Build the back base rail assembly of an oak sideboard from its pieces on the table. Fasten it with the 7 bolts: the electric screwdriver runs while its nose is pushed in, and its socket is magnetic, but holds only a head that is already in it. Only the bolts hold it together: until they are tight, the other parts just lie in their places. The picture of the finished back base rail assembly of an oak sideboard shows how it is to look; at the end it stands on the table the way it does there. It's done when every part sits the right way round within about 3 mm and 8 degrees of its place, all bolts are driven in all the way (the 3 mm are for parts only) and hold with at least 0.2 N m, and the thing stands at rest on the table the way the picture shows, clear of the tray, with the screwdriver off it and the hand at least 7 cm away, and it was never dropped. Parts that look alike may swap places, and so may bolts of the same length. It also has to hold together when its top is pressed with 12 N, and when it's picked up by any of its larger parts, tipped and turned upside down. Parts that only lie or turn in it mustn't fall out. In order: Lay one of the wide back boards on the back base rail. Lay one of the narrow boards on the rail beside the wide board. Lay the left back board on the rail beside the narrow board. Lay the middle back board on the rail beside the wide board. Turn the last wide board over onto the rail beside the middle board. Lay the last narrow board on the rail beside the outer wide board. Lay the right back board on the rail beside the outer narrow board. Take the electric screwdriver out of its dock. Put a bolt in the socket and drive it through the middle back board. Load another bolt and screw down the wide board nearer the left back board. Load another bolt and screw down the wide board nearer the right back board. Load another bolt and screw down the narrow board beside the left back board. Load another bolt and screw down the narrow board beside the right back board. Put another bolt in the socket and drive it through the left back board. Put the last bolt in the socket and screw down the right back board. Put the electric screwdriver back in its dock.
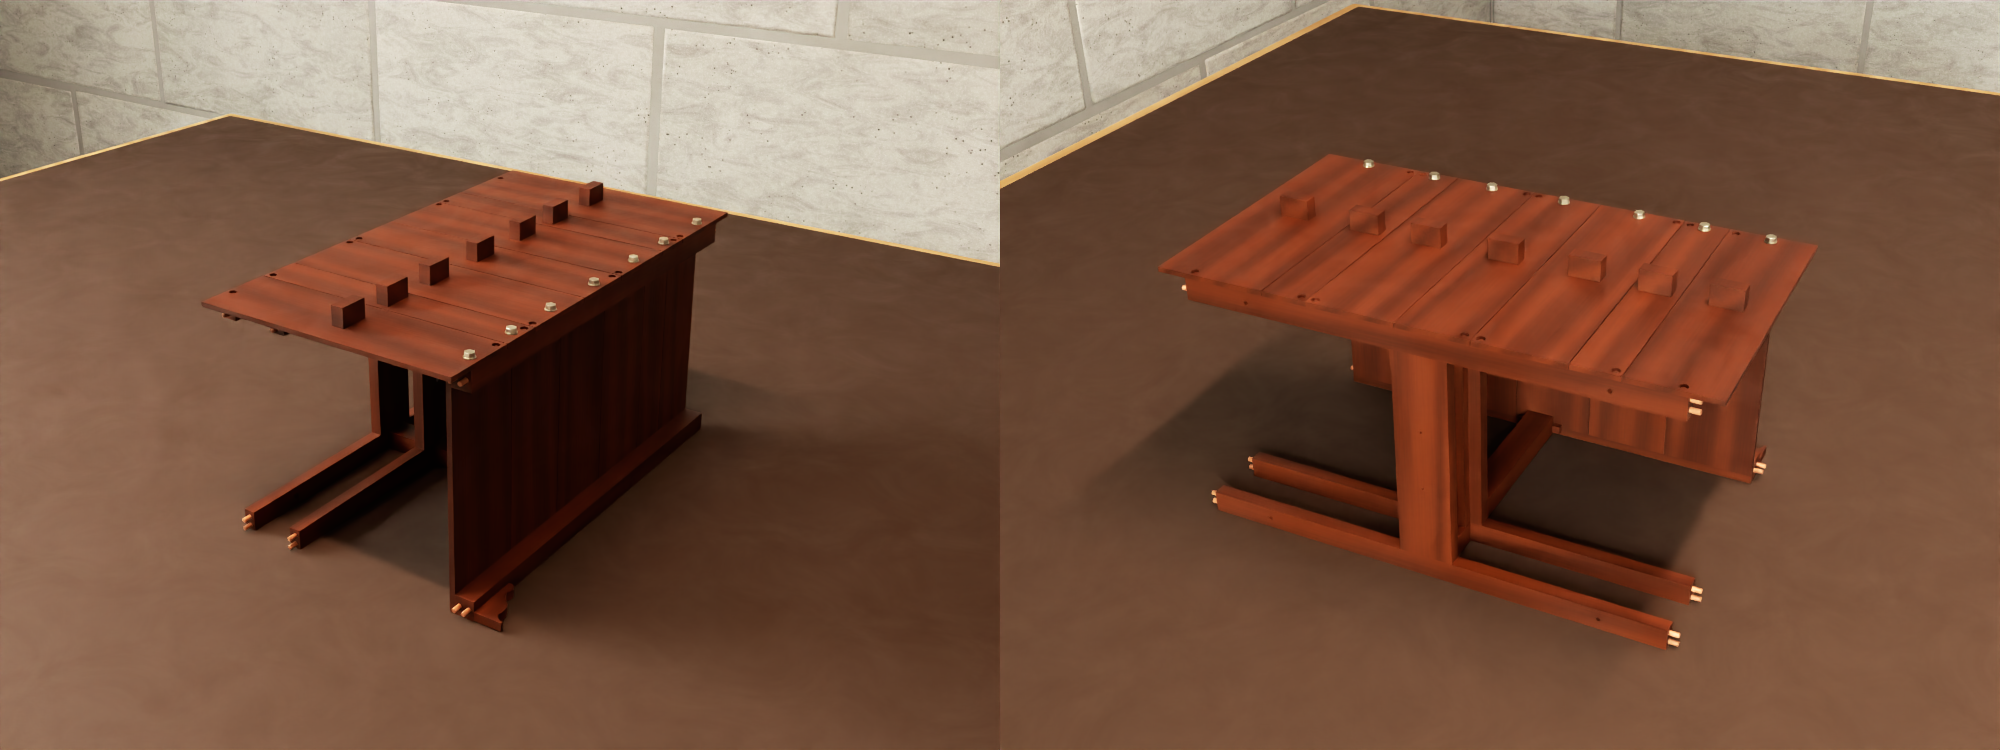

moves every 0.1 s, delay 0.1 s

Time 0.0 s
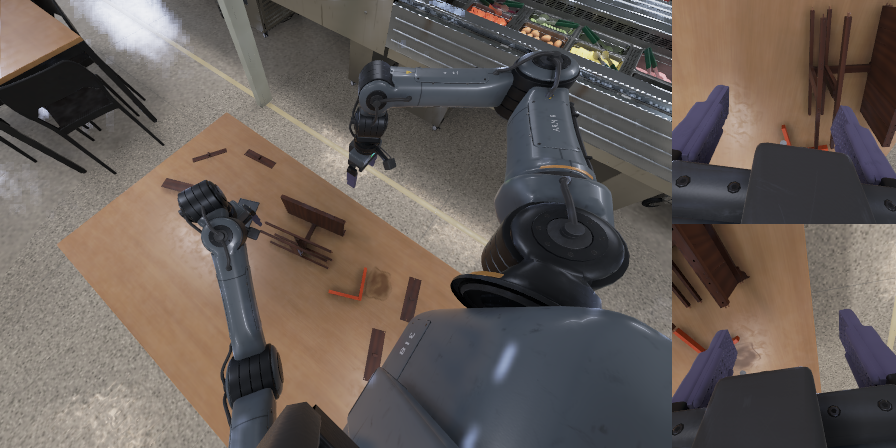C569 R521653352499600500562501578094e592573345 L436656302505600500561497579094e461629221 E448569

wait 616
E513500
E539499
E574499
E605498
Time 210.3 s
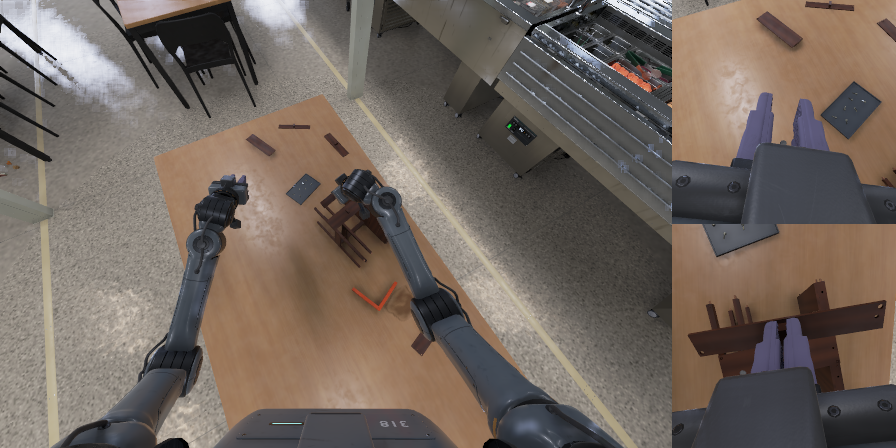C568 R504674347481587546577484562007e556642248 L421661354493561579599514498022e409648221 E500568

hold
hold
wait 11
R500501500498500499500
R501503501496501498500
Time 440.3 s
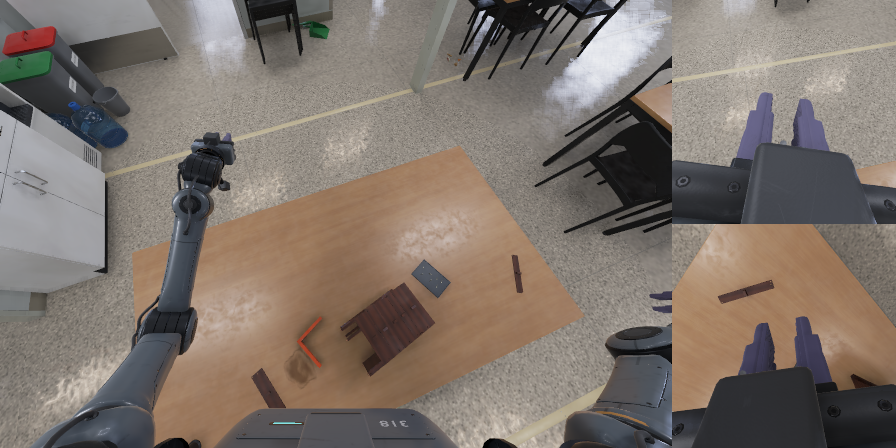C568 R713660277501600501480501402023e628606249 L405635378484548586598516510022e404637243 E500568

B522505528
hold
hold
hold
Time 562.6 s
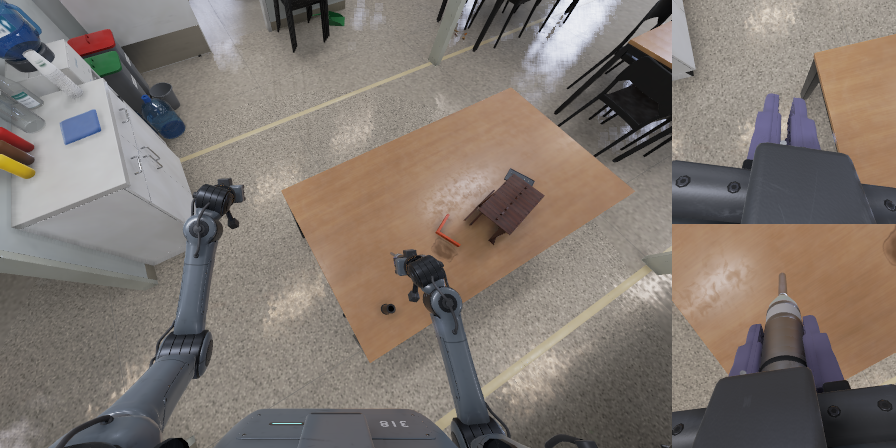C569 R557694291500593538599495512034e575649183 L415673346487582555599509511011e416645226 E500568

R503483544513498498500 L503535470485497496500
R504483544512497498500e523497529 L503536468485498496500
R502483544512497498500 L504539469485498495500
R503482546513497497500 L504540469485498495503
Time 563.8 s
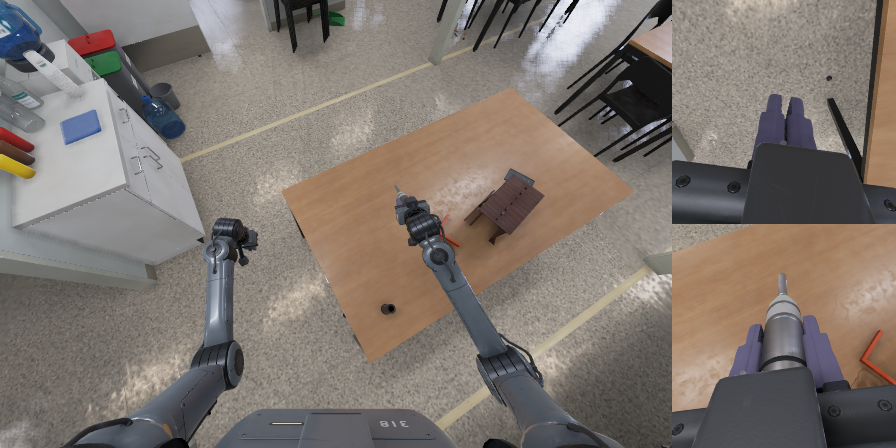C569 R560677337503566575597478515034e594644216 L420718307503600498599497516006e434650218 E500568

L501502498499500500500
hold
hold
hold
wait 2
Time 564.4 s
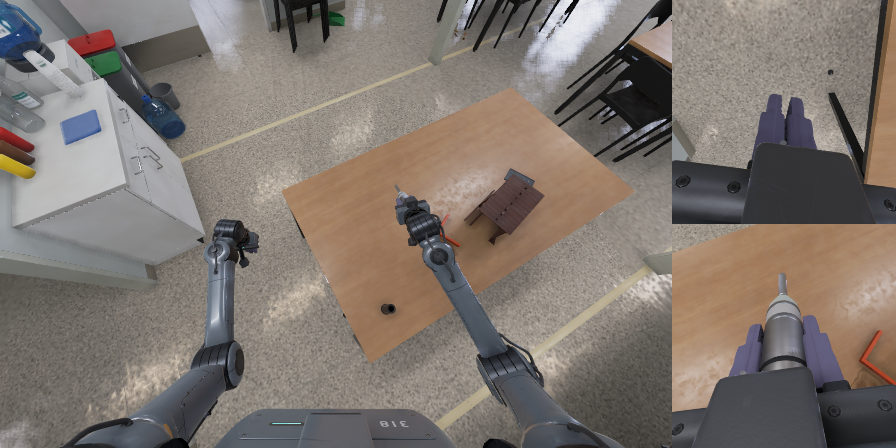C569 R560677337504566575597478514034e594644216 L420719306503600496599497516006e434650218 E500568

B503499497
B512494485
B525488468
B537481452
L502499503 B545476442
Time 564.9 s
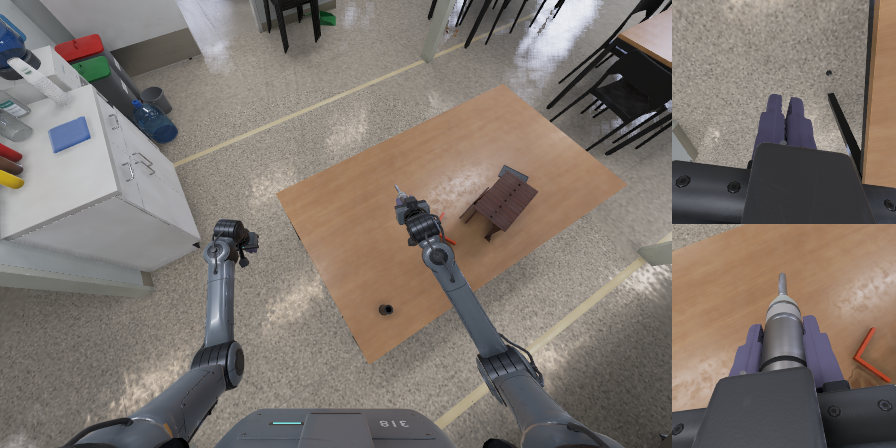C568 R565676344506566575597478511034e598643222 L424718317503600496599497512006e437649233 E500568

B549474436
B548475437
B543478443
B534482455
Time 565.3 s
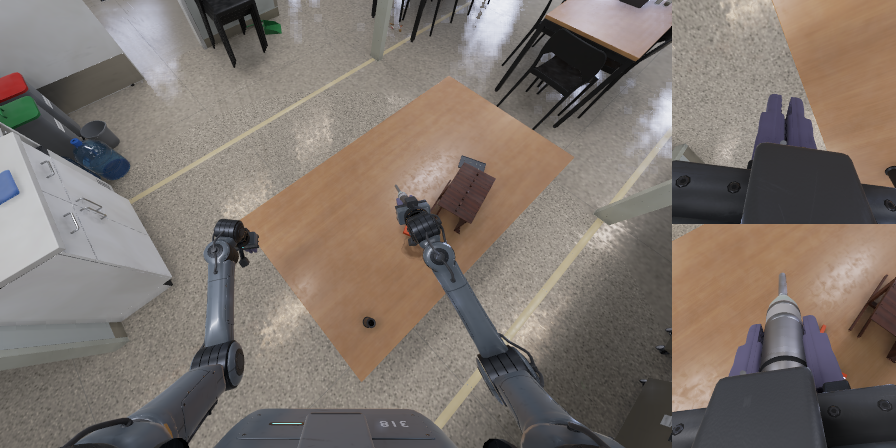C568 R564676342506566575597479512034e595644219 L424718314503600497599497513006e435649226 E500568

B522488471
B510495487
B509499489
B520499477
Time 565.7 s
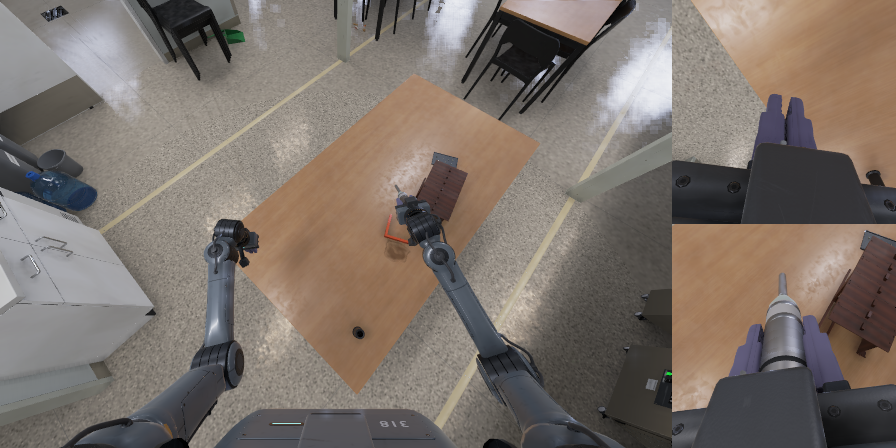C567 R559679340504566575597478514034e592646218 L419721310503600496599497515006e432652222 E500568

B536497459
B548494445
B555492437
B557492435
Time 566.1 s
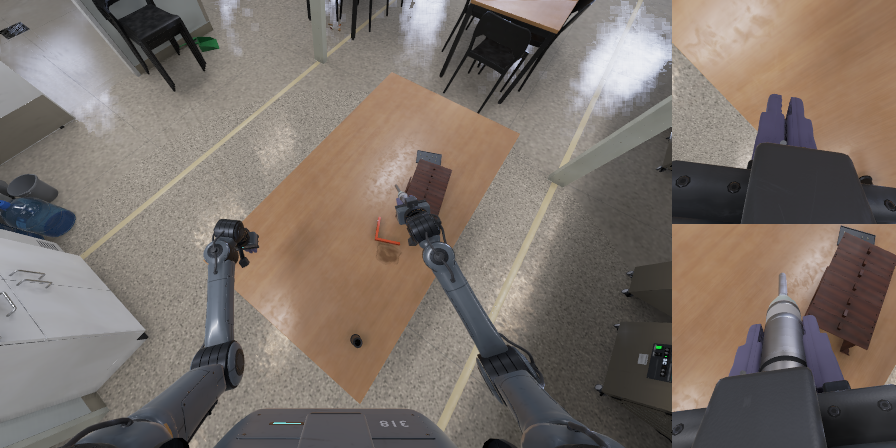C568 R561676342505566575597479513034e593643220 L420718314503600497599497514006e432649226 E500568

B553493439
B544494448
B532496462
B517498480
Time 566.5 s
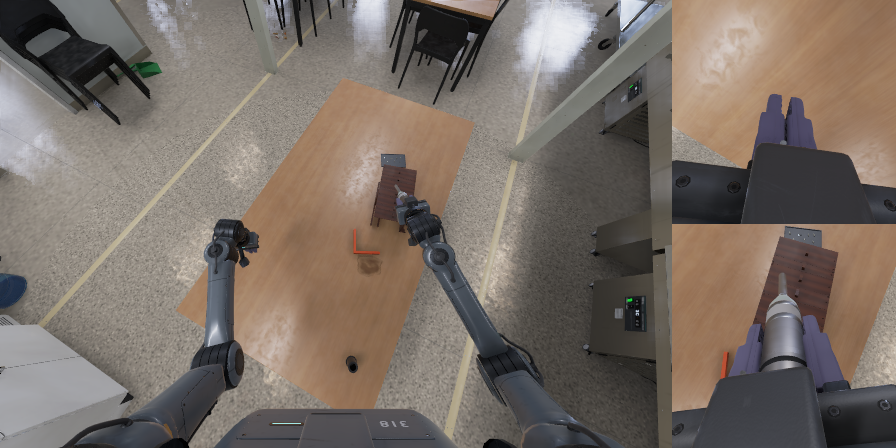C568 R565675340504566575597479513034e597643218 L424717311503600497599497514006e436648223 E500568

B508500490
B513503484
B527507468
B540509451
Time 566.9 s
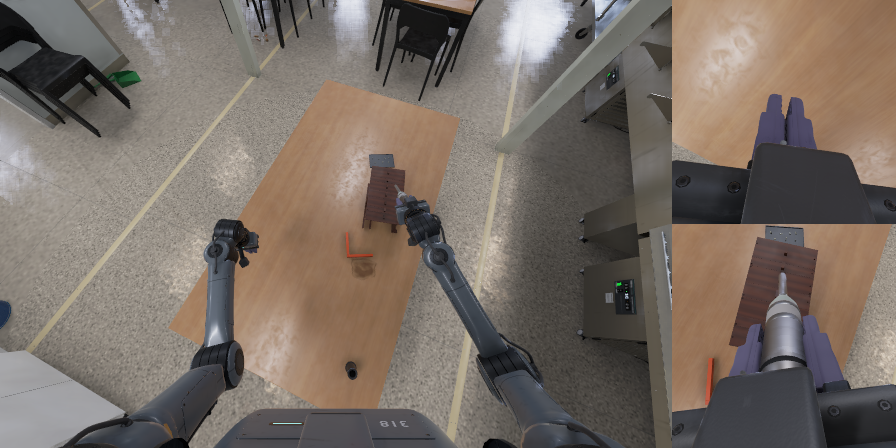C568 R561677342505566575597479513034e593644221 L421719313503600496599497514006e433650229 E500568

B550511440
B554511435
B553511436
B547510443
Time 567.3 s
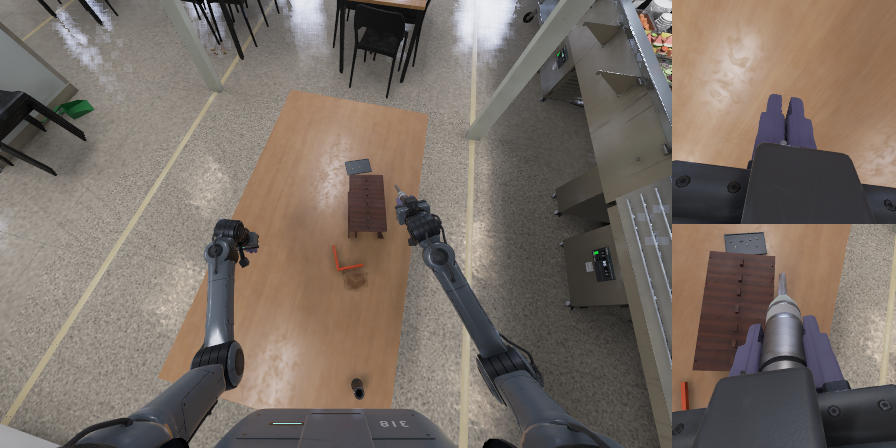C568 R558676342504566575597479513034e591644220 L417718312503600496599497515006e430650225 E500568

B537508455
B524505471
B511502487
B508504489
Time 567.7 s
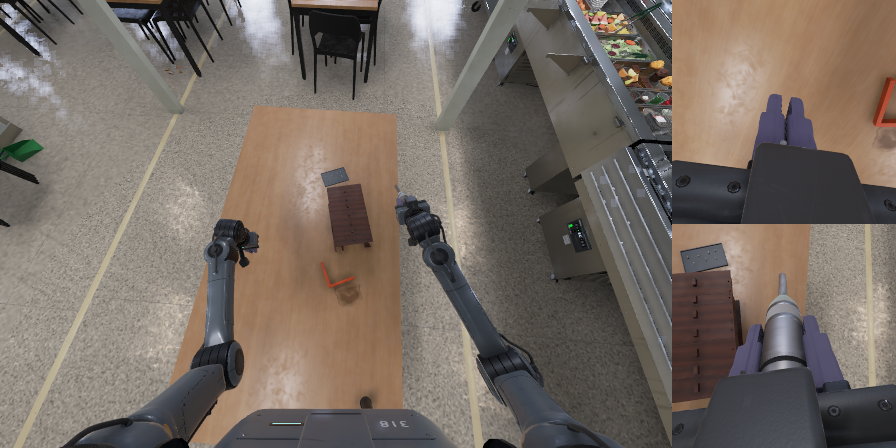C568 R560679341504566575597479513034e592647219 L419721312503600496599497515006e432653224 E500568

B516511477
B530520459
B541525446
B548528438
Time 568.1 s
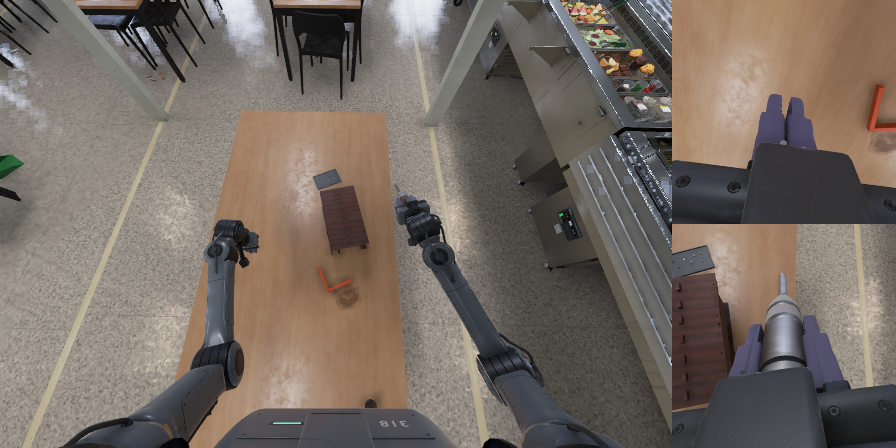C568 R561680344505566575597478513034e592647223 L420721316503600496599497514006e432653228 E500568

B549529436
B547528439
B539524449
B529517462
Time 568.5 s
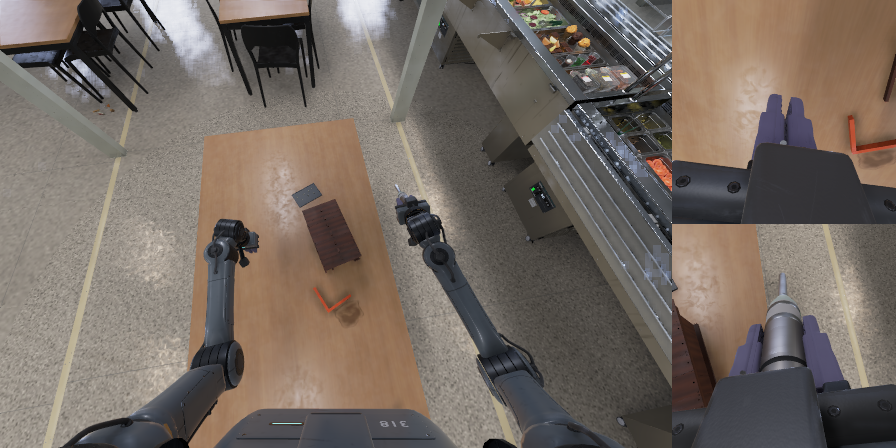C568 R561679346506566575597479511034e590647224 L420721321503600496599497512006e430653236 E500568

B516509478
B507505490
B507510485
B516521469
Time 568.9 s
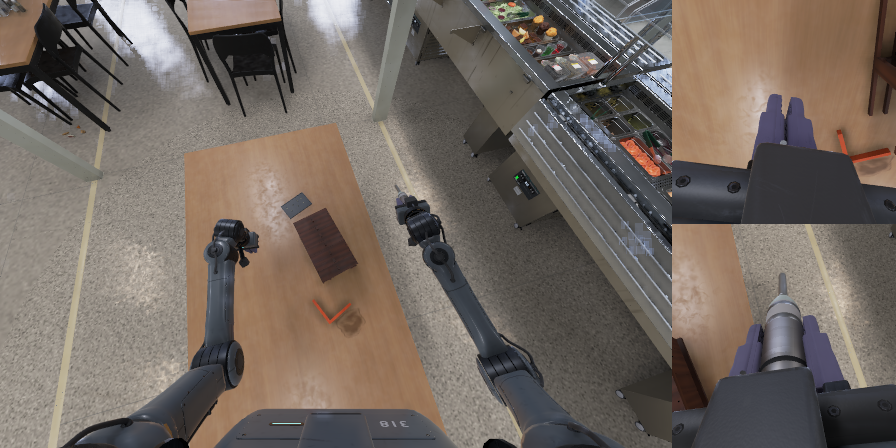C568 R558675342503566575596478515034e593642221 L418717309503600496599497517006e432648222 E500568

B526532453
B534540442
B537543436
B536541437
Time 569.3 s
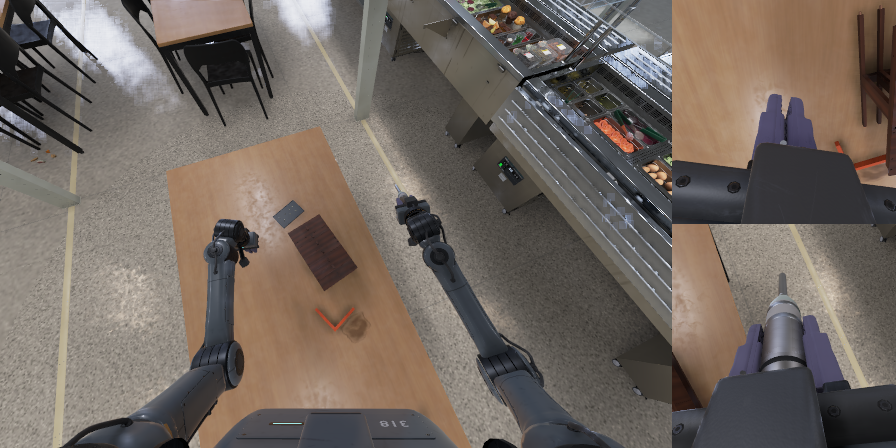C569 R561679336506566575597479511034e591647214 L420721311503600496599497512006e430653223 E500568

B531537444
B524529456
B516518472
B507508488
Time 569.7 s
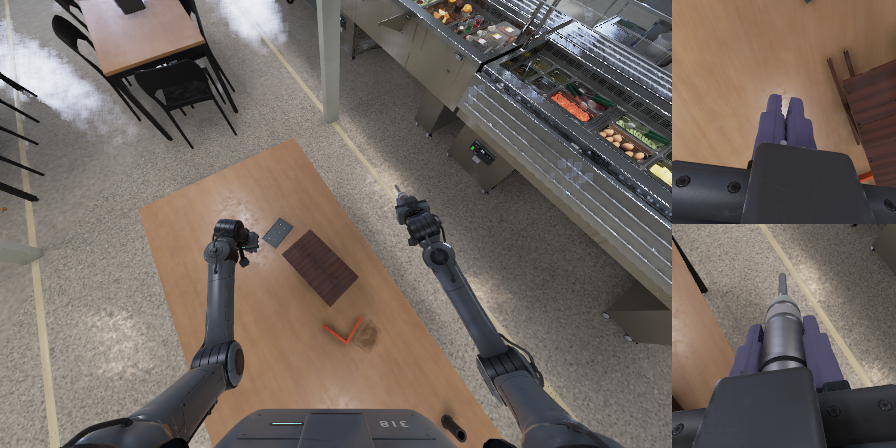C568 R562671344504566575597479514034e595639222 L421713314503600496599497515006e435644226 E500568

B503509488
B506519475
B511533458
B516544445
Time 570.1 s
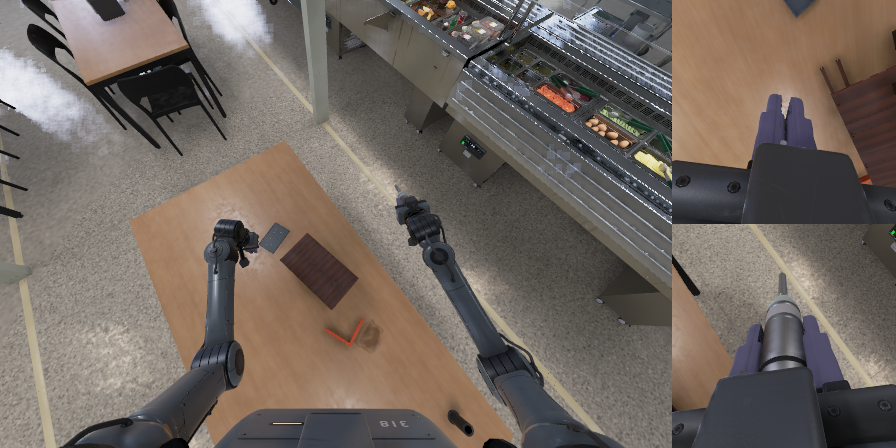C568 R558673337506566575597478511034e586640214 L417715311503600496599497512006e426646225 E500568

B519550437
B520551435
B519548438
B516541448
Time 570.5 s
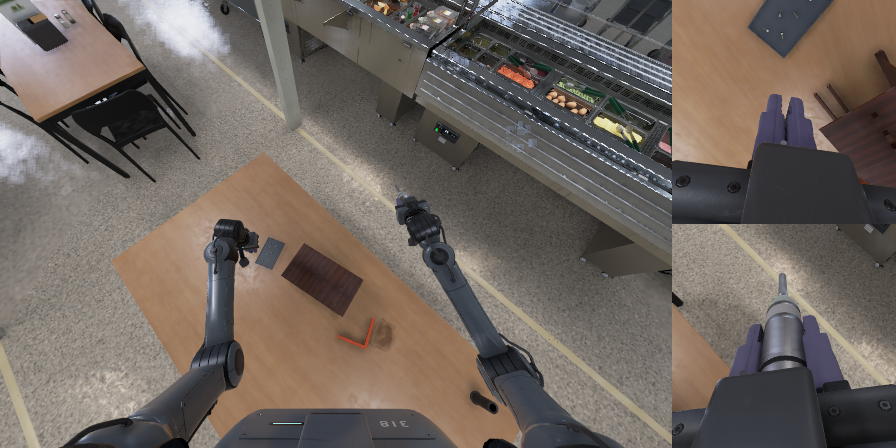C568 R557678342504566575597479513034e590646220 L417720313503600496599497514006e429651225 E500568

B511530462
B506516478
hold
hold
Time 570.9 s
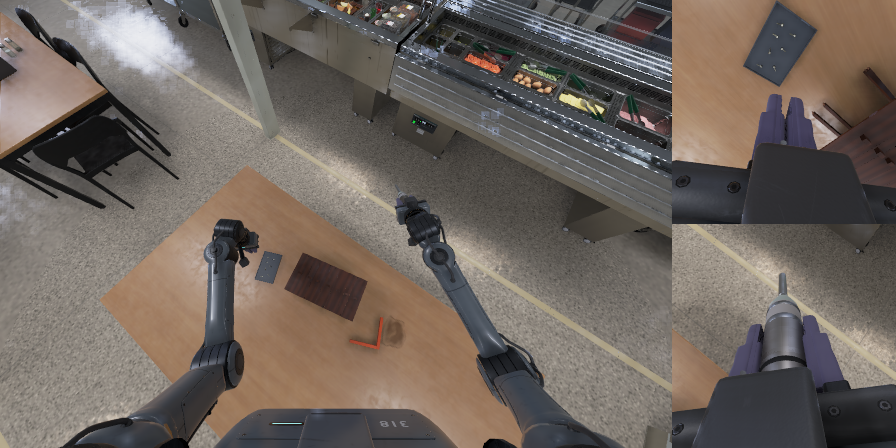C568 R559676344504566575597479514034e593644222 L419718314503600496599497515006e432649226 E500568

hold
hold
hold
hold
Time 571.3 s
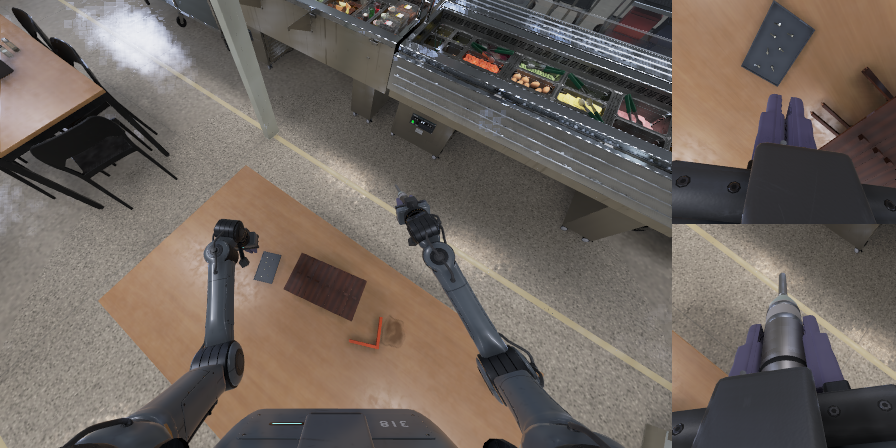C568 R559676344504566575597478514034e593644223 L419718313503600497599497516006e433649225 E500568

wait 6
R500500500 L500501500
R500504500e500505500 L500505500e500505500
R500510500e500512500 L500511500e500512500
R500516500e500517500 L500516500e500518500
R500520500e500521500 L500520501e500521500
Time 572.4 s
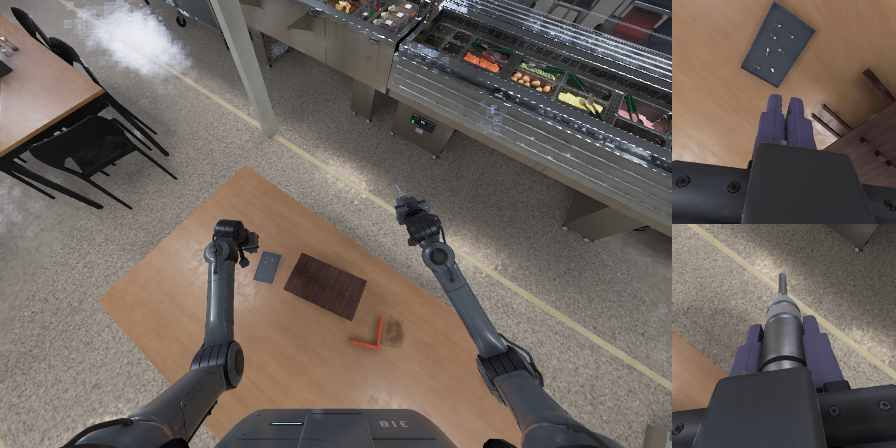C568 R557680343503566575596478515034e593648222 L418722311503600496599497517006e432654223 E500568

R500524500e500526500 L500525501e500526500
R500527500e501530500 L500529500e501530500
R500530500e502534501 L501532500e500535500
R500533500e502539501 L501534500e499540500
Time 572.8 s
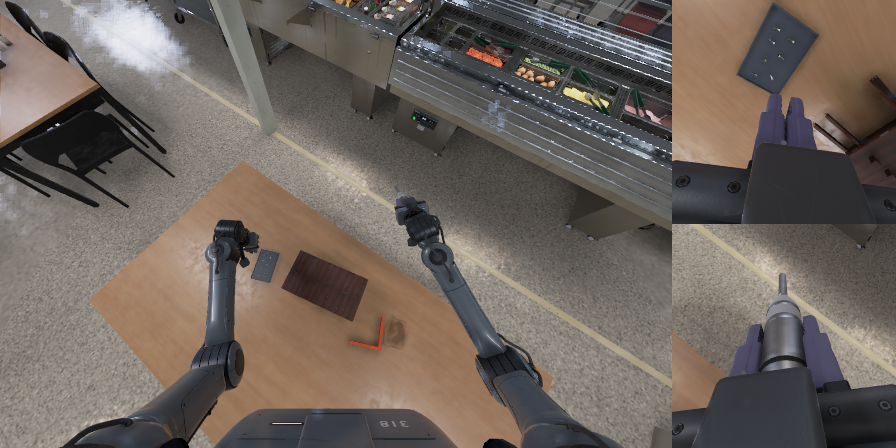C568 R559680342503566575596479515034e594646220 L419722309504600497599497517006e434652222 E500568

R500534500e504544501 L500534500e499546500
R500534500e506549502 L500534500e499552500
R500533500e507553503 L500534501e499557500
R500531500e509556504 L500533501e498560499
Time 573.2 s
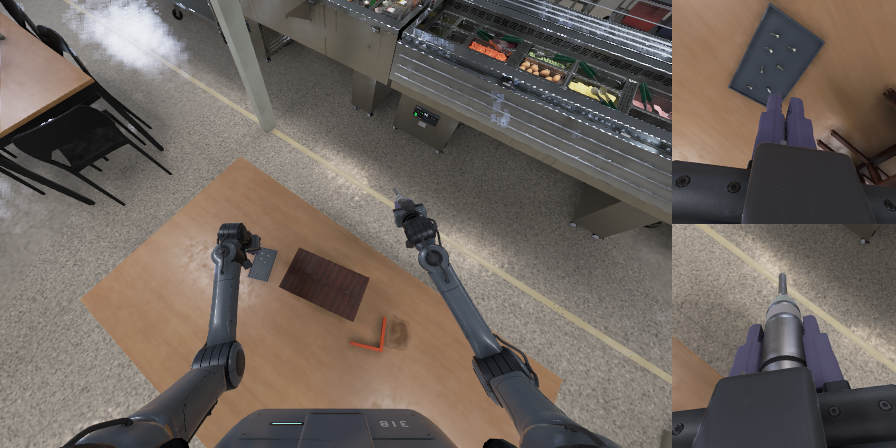C567 R559687343503566575596479515034e592649221 L419728310503600497599497517006e434653223 E500568

R500528500e511558504 L500529501e498563498
R501525500e512558504 L500526501e498564498
R500521500e513556505 L500522502e498562498
R500516500e513552505 L500517502e498558498
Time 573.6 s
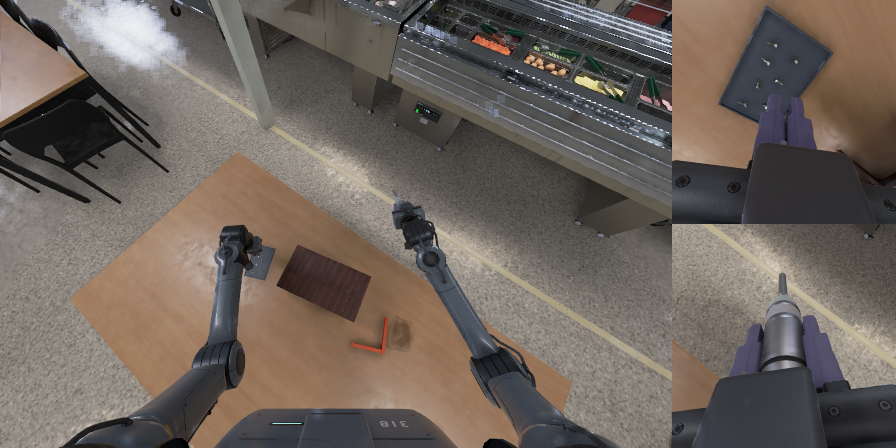C568 R559688343504566575597478514034e590647220 L419729311503600497599497516006e433652225 E500568

R500510500e513546505 L500511502e498552498
Re512537505 L500506501e498543498
R501500501e510528505 Le498533499
Re508519504 Le498522500
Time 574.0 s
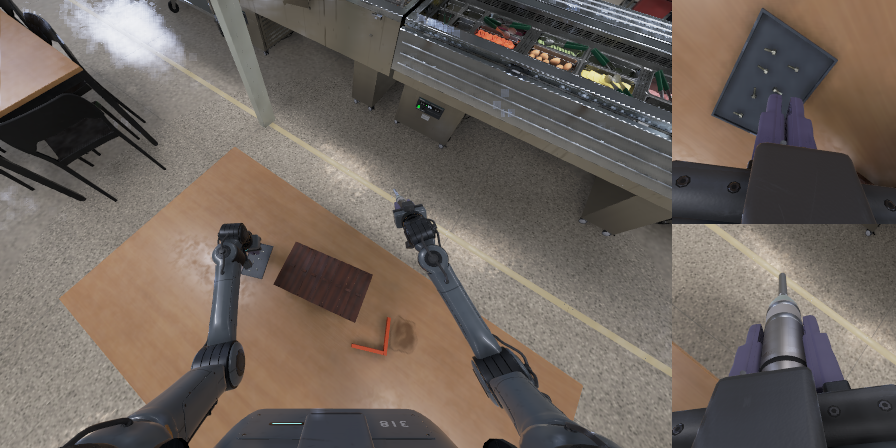C567 R558682345503566575597479515034e591645223 L419724314503600497599497516006e433650226 E500568

hold
hold
hold
R500501500
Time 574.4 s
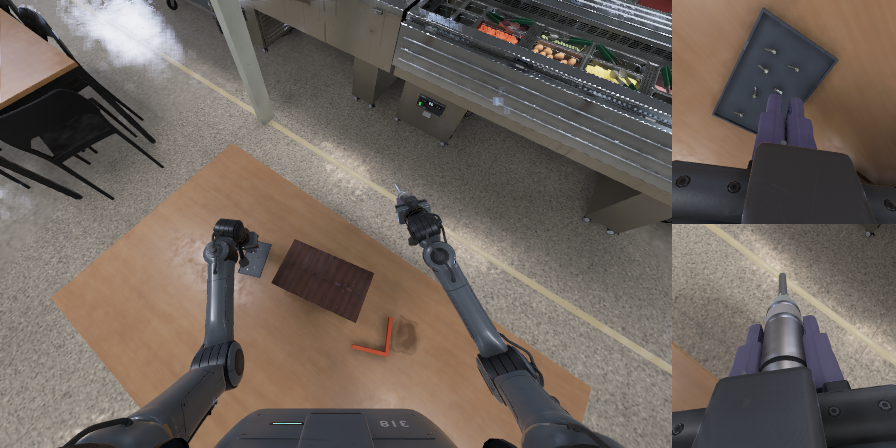C569 R554674340503566575596478515034e590641219 L415715308503600497599497517006e429647220 E500568

hold
Re505498502
Re518490508
Re530482514
